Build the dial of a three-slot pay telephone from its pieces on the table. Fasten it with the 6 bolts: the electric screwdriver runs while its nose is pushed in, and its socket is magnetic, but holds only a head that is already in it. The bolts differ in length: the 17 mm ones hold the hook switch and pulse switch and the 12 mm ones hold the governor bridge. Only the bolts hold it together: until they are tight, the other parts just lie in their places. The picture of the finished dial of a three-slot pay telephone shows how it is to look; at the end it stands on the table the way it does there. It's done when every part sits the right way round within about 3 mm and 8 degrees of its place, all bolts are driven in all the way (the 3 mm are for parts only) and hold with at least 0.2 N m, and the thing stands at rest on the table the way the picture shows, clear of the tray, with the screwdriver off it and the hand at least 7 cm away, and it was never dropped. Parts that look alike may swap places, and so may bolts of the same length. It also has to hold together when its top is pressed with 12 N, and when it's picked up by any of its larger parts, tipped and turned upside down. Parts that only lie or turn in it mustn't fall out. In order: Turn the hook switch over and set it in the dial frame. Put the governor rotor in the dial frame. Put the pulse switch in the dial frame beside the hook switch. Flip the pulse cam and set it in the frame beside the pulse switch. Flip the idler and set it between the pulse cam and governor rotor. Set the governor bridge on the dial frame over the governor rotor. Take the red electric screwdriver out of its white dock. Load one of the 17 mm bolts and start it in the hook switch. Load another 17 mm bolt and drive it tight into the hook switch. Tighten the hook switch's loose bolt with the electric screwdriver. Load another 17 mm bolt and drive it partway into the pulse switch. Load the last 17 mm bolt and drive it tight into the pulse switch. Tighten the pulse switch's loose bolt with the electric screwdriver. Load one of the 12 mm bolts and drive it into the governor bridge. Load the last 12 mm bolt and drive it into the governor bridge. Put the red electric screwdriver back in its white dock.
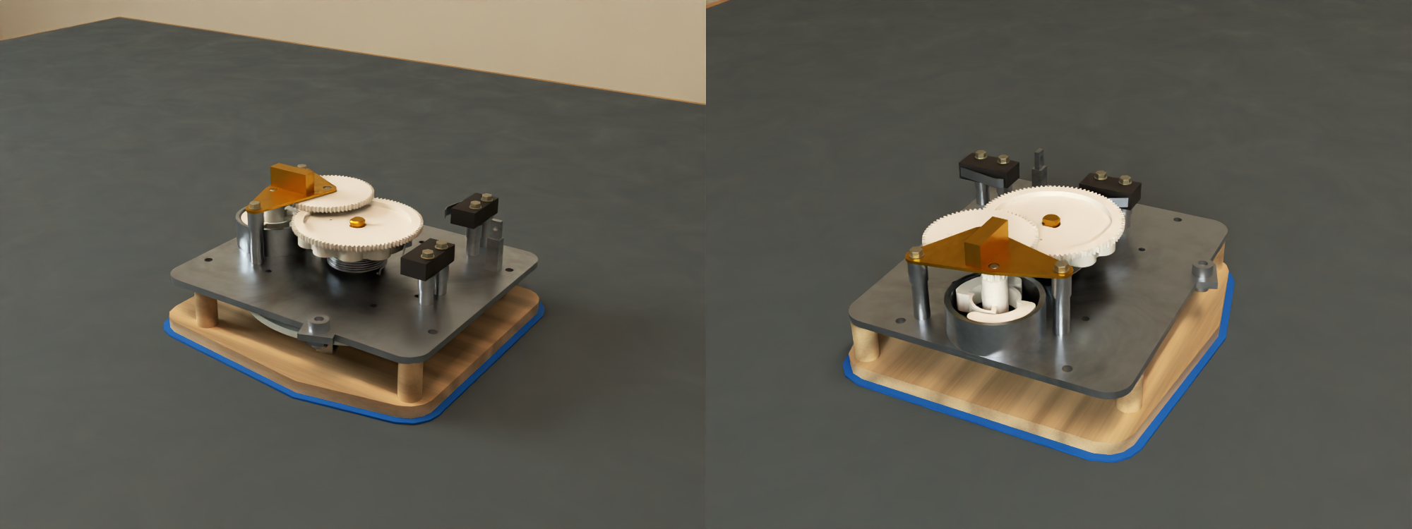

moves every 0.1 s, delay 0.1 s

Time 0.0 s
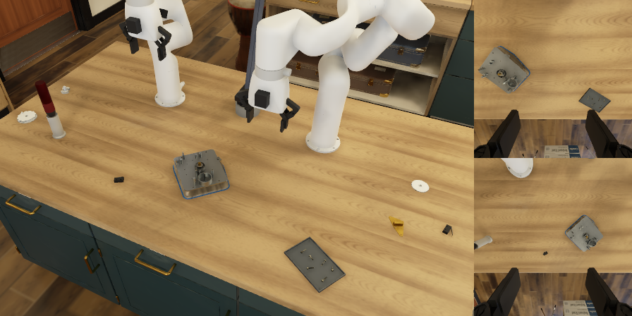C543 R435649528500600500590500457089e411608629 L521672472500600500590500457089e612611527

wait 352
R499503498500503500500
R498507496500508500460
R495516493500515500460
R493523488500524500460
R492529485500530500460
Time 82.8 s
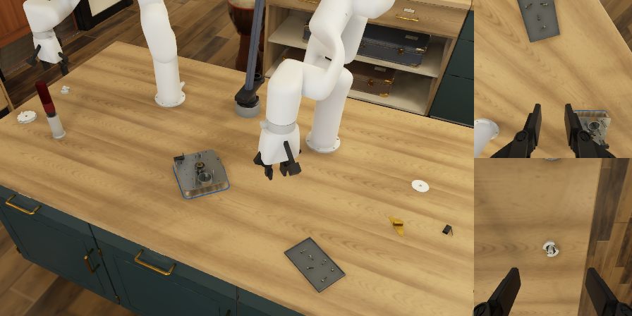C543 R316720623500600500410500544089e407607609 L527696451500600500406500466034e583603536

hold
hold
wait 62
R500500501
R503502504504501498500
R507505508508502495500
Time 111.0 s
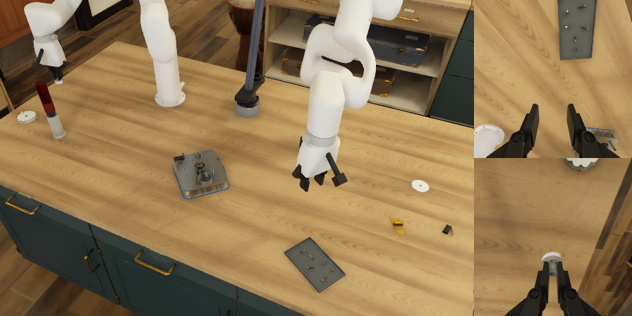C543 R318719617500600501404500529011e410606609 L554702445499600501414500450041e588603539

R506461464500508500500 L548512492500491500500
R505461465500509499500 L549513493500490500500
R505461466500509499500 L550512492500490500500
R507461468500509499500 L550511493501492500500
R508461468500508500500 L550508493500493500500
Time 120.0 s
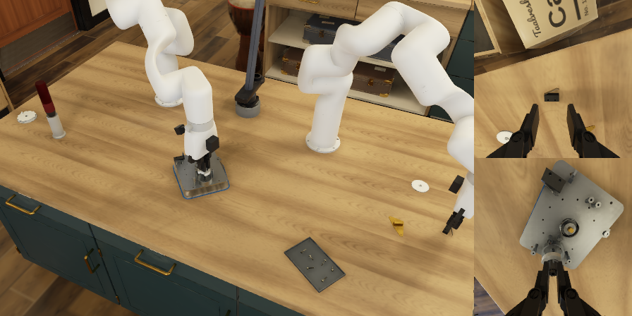C543 R475718481501600500566500575011e426616567 L657728435497600503434500425041e587617494

R500501501500501500500
hold
hold
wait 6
R500500499
hold
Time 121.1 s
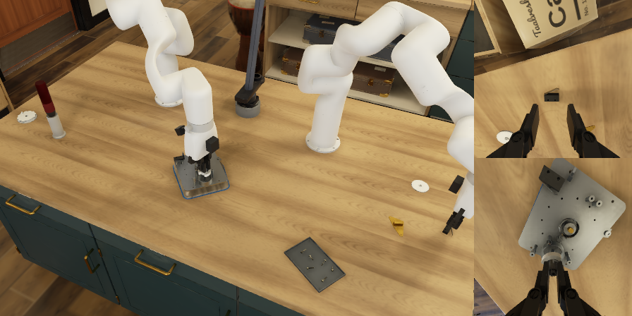C543 R475719481501600499567500574011e426616567 L657728435497600503434500425041e587617494

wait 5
R501500500
hold
hold
R499501500
R499502500
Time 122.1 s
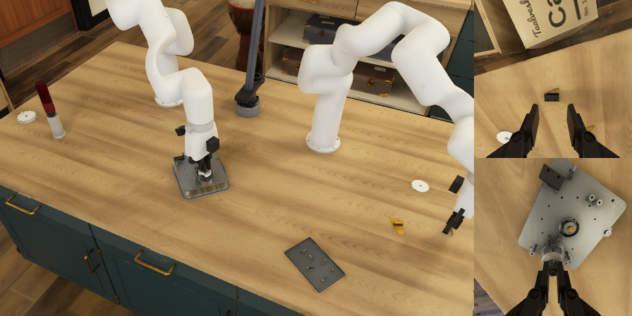C543 R475719481501600499567500574011e427616567 L657728435497600503434500425041e587617494

R500503501
R500502500
R501502500
R500502499
R500503500
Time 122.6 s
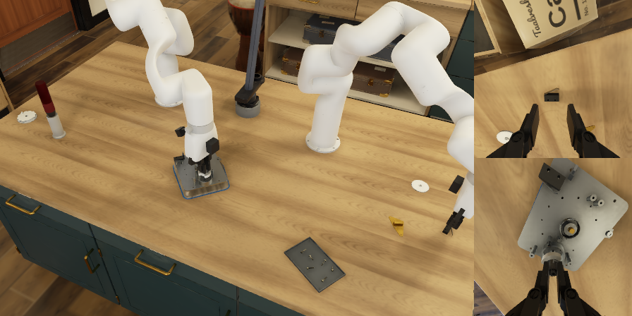C543 R475720481501600499567500574011e426617566 L657728435497600503434500425041e587617494

R501505500
R500500500
hold
hold
hold
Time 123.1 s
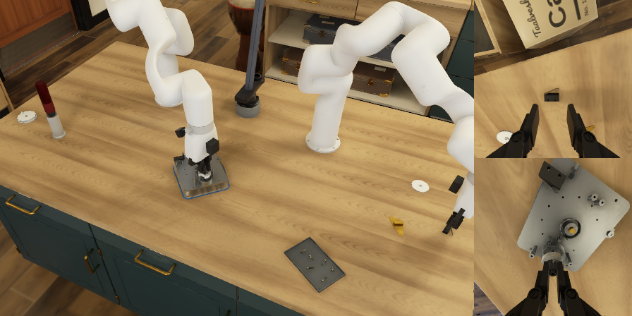C543 R475721481501600499567500574011e426617566 L657728435497600503434500425041e587617494

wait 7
R501501500
R501502500
R500503500
R500503500
R500503500
R500503500
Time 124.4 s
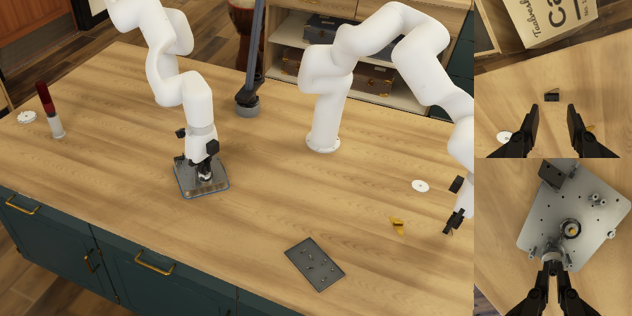C543 R475722481501600499567500574011e427617566 L657728435497600503434500425041e587617494

R500503500
R500503500
R500503500
R500503500
hold
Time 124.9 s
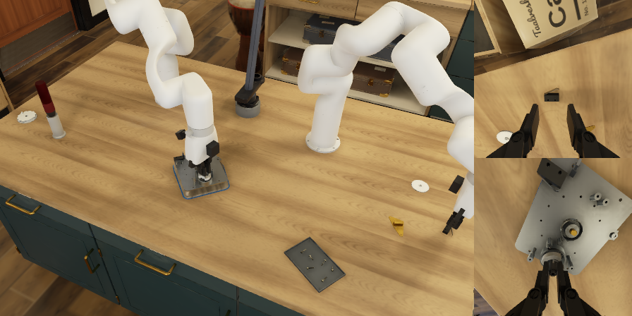C543 R475723481501600499567500574011e427618565 L657728435497600503434500425041e587617494

R500502500
R500503500
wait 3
R500502501
R500503501
hold
hold
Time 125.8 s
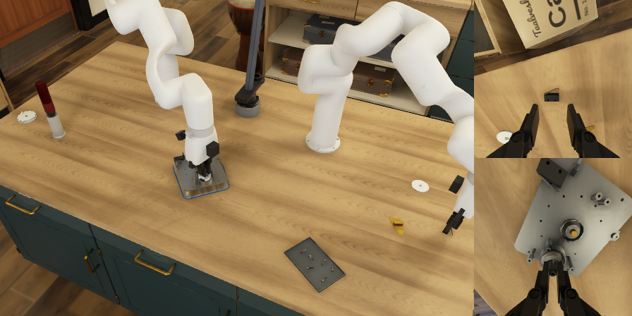C543 R475724481501600499567500574011e427618565 L657728435497600503434500425041e587617494

hold
R500503501
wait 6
Re536491512
hold
hold
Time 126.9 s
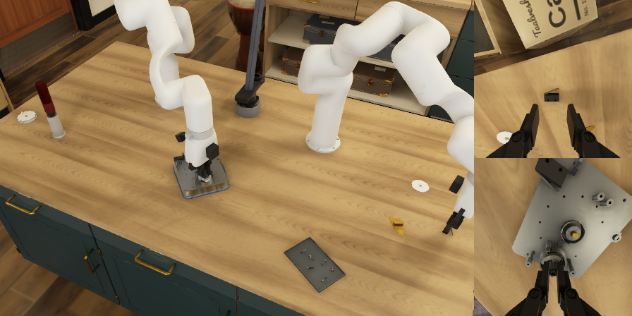C543 R475725481502600500567499575011e433616566 L657728435497600503434500425041e587617494

hold
R500500500
R500502500
hold
R500502500
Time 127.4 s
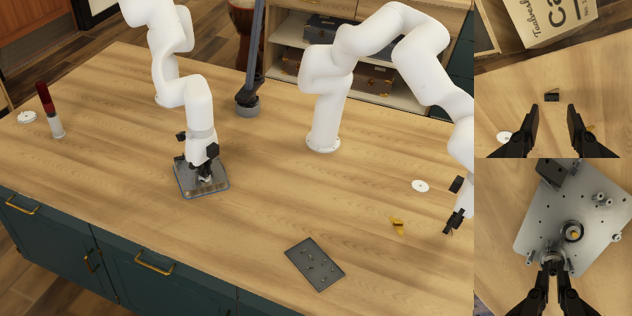C543 R475725481501600499567500574011e436616568 L657728435497600503434500425041e587617494

R500502500
R501503500
R501502500
R501502501
hold
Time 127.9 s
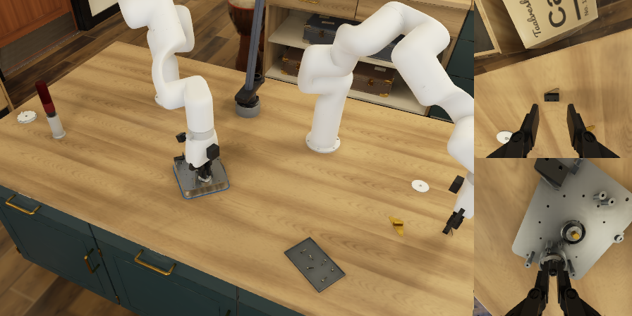C543 R475726481501600499567500574011e436616567 L657728435497600503434500425041e587617494

R500502501
hold
R500502501
R499502501
R499502500
hold
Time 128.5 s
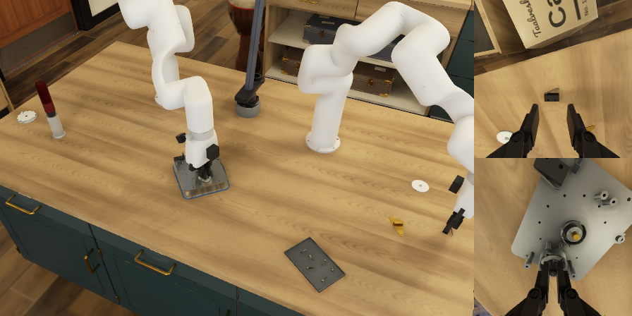C543 R475727481501600499567500574011e436616567 L657728435497600503434500425041e587617494

R499501499
R500501499
hold
R501502500
R500502500
R500502501
hold
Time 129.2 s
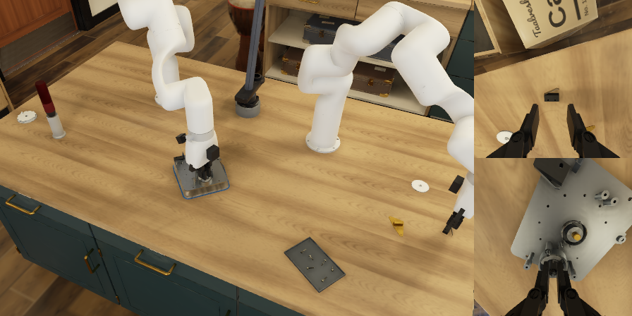C543 R475727481501600499567500574011e436616567 L657728435497600503434500425041e587617494

hold
hold
hold
Re518498505
hold
hold
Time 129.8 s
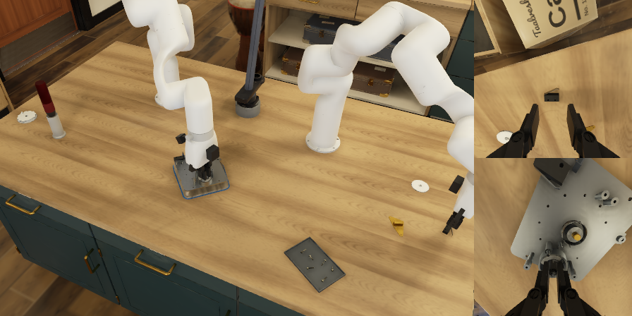C543 R475727481501600499567499575011e439616568 L657728435497600503434500425041e587617494

R500502500500500500514
R500502500500500500509
hold
hold
hold
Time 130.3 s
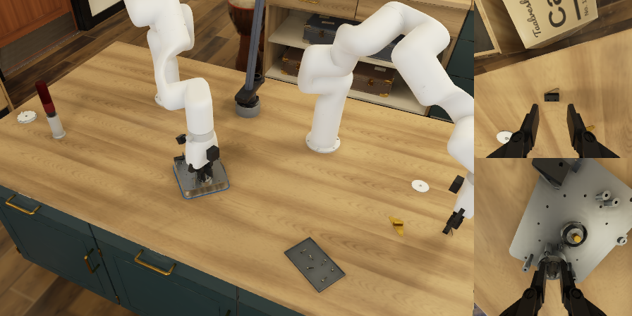C543 R475728481501600499567500575020e440616568 L657728435497600503434500425041e587617494

R500499500
hold
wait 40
R500499500
R500497500
R500493500
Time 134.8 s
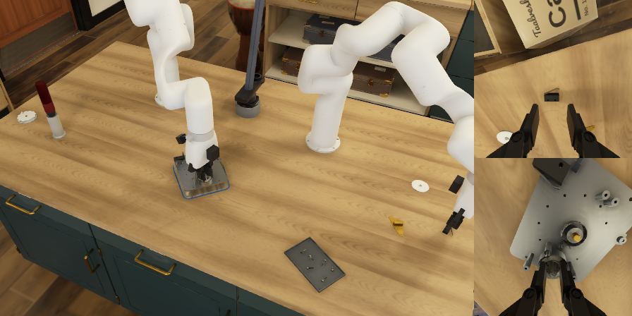C543 R475727481501600499567500574020e440616568 L657728435497600503434500425041e587617494

R500489500
R500484499
R498479498
R491478494
R481483488
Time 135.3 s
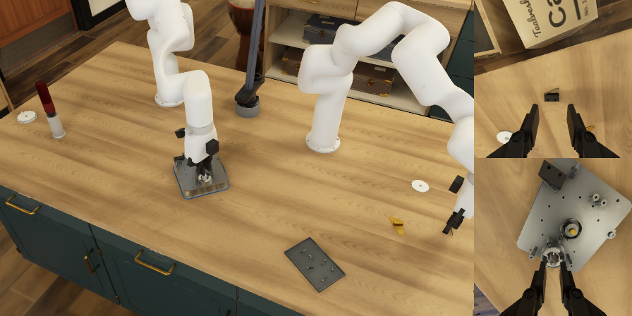C543 R475720481501600499567500574020e440614571 L657728435497600503434500425041e587617494

R469489482501500500540
R459495479501500500540
R454499479500500500540
R453499479500500500540
R452499480500500500540
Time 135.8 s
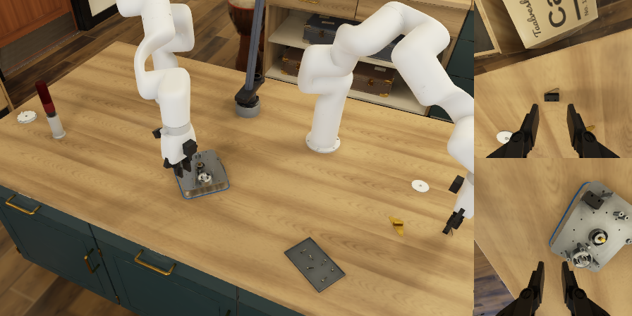C543 R457715472501600500567500575030e435615569 L657728435497600503434500425041e587617494

R450500482500500500540
R452501484500500500537
R453499486
R450501490
R448501493
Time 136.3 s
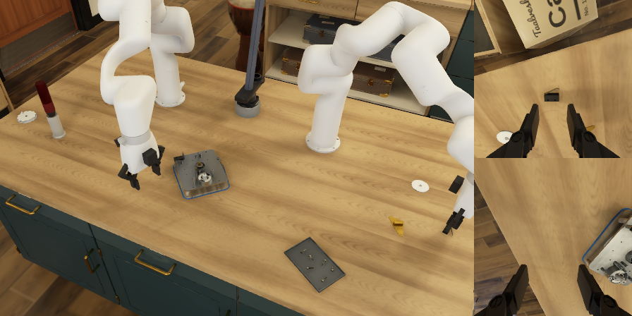C543 R431714462501600500566500575075e429619564 L657728435497600503434500425041e587617494

R450501496
R448502499
R447502503
R447500505
R448499508500499501500
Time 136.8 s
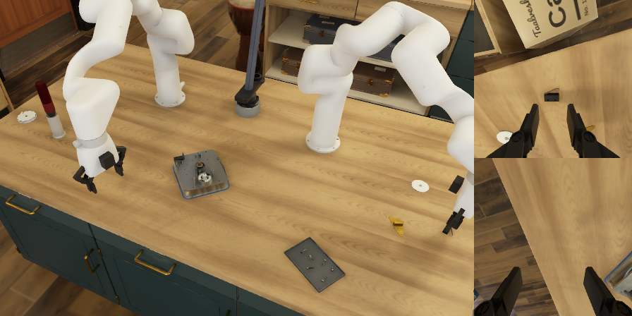C543 R402715461501600500566500575085e420622561 L657728435497600503434500425041e587617494

R449498509
R450499511500500500500
R452500514e481503504
R453501516
R454500516
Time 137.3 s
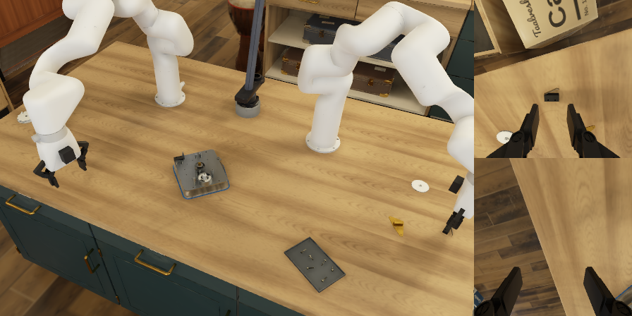C543 R373715467500600500566500575085e411623562 L657728435497600503434500425041e587617494

R454500519
R454500523
R458501525
R459501527
R456501531
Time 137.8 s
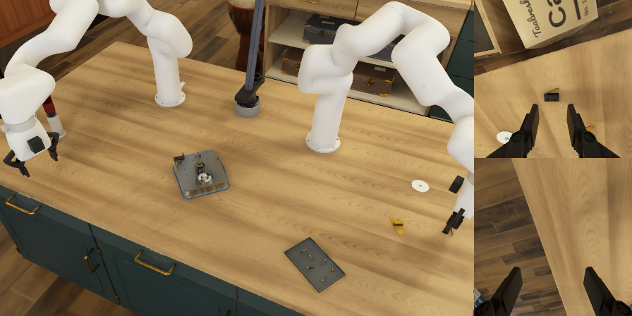C543 R349715478500600500566500575085e403624565 L657728435497600503434500425041e587617494

R459500532
R461500533
R463498533
R463498535
R464499538
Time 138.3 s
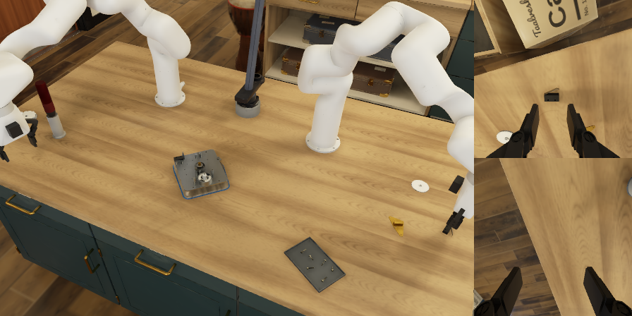C543 R327715496500600500566500575085e397624571 L657728435497600503434500425041e587617494

R469499538500499500500
R469499543
R471499545
R475500544
R478498544
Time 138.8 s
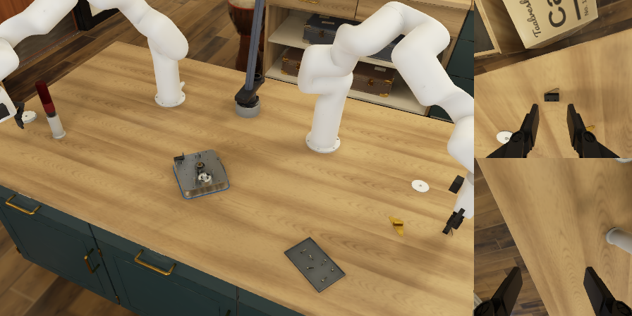C543 R309715519500600500565500576085e392622578 L657728435497600503434500425041e587617494

R480498546
R482500548
R485501548501500500500
R487500549e498494518
R488501550
